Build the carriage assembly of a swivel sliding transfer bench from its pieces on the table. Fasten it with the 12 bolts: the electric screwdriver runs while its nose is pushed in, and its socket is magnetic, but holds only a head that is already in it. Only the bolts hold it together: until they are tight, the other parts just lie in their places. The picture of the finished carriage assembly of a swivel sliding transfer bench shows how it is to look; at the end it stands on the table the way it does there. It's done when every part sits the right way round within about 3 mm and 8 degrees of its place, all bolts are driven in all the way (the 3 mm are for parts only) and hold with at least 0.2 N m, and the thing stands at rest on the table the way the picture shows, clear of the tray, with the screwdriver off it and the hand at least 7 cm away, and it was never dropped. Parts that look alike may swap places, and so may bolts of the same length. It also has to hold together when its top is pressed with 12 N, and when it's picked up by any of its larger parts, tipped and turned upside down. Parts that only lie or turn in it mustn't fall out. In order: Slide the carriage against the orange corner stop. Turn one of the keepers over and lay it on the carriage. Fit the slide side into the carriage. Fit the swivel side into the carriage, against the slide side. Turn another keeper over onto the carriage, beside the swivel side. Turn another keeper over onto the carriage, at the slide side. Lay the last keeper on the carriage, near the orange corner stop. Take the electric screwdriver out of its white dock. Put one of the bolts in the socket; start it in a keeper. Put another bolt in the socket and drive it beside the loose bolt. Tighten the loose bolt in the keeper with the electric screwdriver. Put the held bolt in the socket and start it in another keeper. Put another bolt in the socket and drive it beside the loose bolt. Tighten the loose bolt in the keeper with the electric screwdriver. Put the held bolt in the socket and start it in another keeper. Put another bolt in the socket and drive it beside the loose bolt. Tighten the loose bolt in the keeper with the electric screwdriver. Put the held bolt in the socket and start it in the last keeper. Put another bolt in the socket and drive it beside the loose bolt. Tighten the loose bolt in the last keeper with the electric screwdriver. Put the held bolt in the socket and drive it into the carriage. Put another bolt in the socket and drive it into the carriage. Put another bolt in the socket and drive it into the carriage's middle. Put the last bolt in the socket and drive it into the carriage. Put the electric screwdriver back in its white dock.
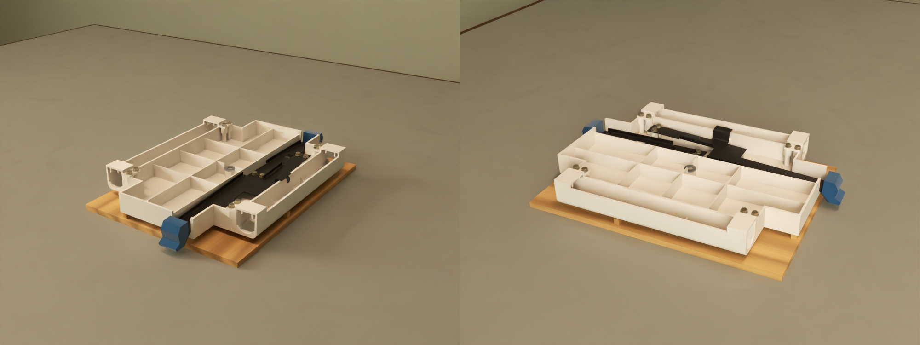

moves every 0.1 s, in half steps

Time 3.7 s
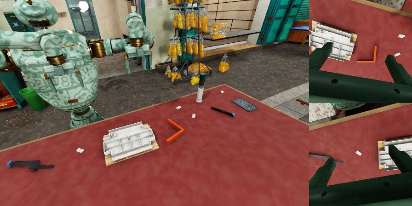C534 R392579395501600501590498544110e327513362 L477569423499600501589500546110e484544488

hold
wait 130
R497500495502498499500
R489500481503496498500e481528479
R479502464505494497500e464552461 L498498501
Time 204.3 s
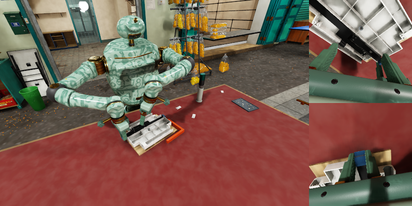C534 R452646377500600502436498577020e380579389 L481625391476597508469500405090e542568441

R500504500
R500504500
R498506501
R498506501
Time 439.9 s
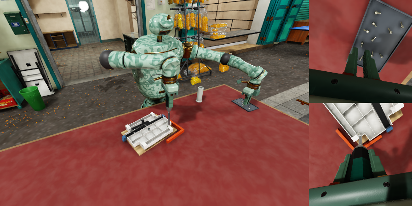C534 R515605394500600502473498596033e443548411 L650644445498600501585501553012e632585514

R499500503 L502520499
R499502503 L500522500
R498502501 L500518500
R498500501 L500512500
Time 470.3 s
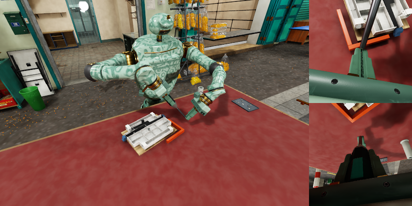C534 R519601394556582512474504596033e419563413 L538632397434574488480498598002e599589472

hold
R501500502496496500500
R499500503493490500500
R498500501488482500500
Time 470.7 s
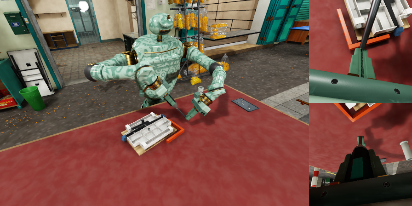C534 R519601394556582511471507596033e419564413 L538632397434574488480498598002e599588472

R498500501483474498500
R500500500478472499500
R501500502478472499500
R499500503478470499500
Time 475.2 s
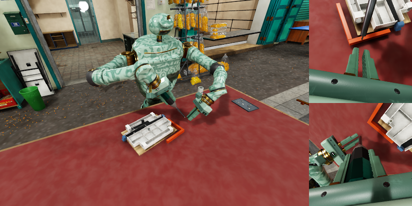C534 R516600395554583510416553510033e420570412 L543634399435575488481499598009e601589473

R479486516497500511500 L559506538498504489500
R471490526496500516500 L573508546498504485500
R466492533496500521500 L579508549500506484500
R465496539496500525500 L583506549500506484500
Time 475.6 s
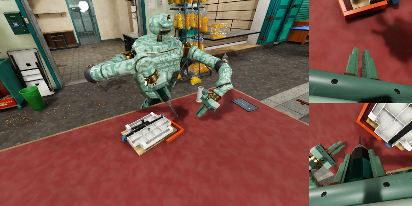C534 R510599399544589507411544509033e418566413 L557635408443581489484502599009e612588482

R465496539496500525500 L585506548500506484500
R464492537496498525500 L585506548502506483500
R462492538496498525500 L585506548501506481500
R464492542496500525500e503460505 L586506550499508482500
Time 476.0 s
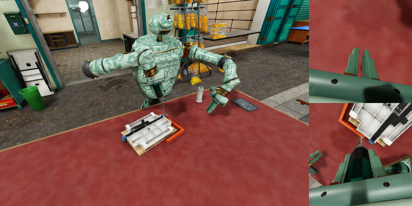C534 R501598409524597504403524508033e417560414 L578637419455589491489504599009e621585492

R464494542497500527500 L584506551502508483500
R465492539496500525500 L584508551502506483500
R465492539495500524500 L586506550502506483503
R470498536496500521500 L588508553502506483503
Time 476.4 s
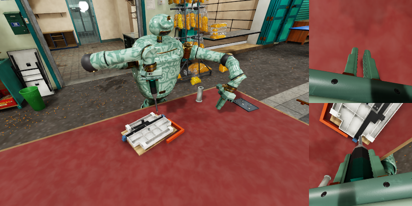C534 R493597417506600500400506507033e418552416 L597639431466594494494505600012e628583503

R480504525498500517500 L589510555502506483496
R487512514500500512500 L591508554502508483500
R492518507 L592504551502508483500
R495520503 L589504550502506483500
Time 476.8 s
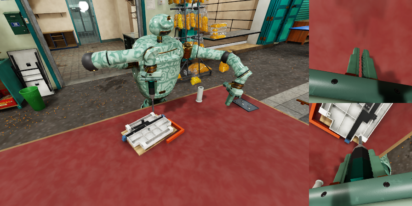C534 R490601419499600500400499507033e419551416 L618641442478598496500504600007e633582515

R499518503 L585508552503506482500
R501514502 L583508552503506482500
R500510500 L584504551502506483500
R498504501 L580502546503506485500
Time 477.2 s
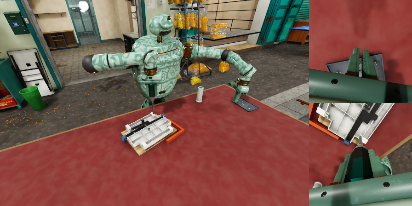C534 R490604419499600500400499507033e419553415 L637643454491600498505502600007e635580525

L571502540504506486500
L555502528503504489500
L539502519500502493500
L520500511500502496500
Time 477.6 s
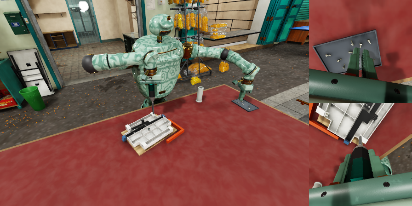C534 R490604419499600500400499507033e418553415 L648644459498600500508500600007e636580530

hold
hold
hold
hold
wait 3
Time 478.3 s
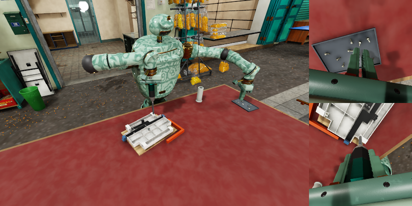C534 R490604419499600500400499507033e418553415 L648643459498600500509500600007e636580530

hold
hold
hold
hold
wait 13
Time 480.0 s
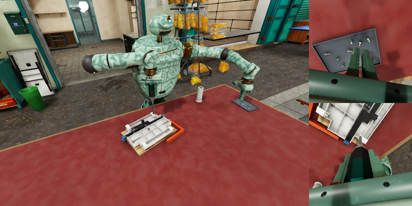C534 R490604419499600500400499507033e418553415 L648643459498600500509500600007e636580530

hold
hold
hold
hold
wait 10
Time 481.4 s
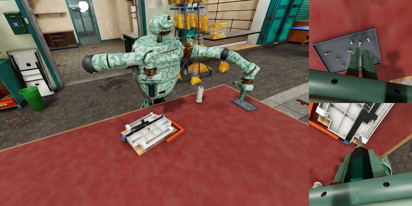C534 R490604419499600500400499507033e418553415 L648643459498600500509500600007e636580530

hold
hold
hold
hold
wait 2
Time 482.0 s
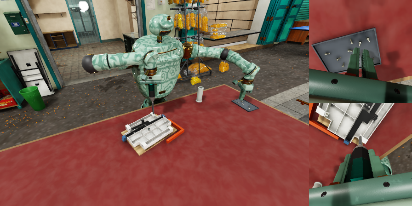C534 R490604419499600500400499507033e418553415 L648643459498600500509500600007e636580530

hold
hold
hold
hold
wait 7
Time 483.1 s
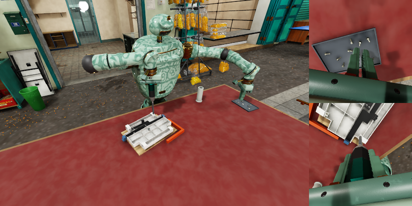C534 R490604419499600500400499507033e418553415 L648643459498600500509500600007e636580530

R499500503 L500504500500496500500
R497502502 L500512500500490500500
R497502502 L500520500499484498500
R498502501 L500522500499482498500
